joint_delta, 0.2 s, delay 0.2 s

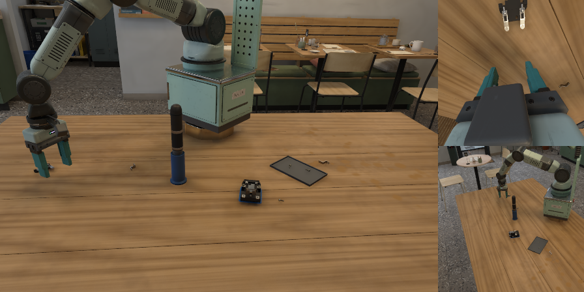R joints -4 64 -15 80 23 40 57, 561 -70 52, -2 3 -100, -98 -21 1, 61. Camera 868 742 508, -70 -56 -45, -63 77 3

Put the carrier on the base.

R577530488461496505464500
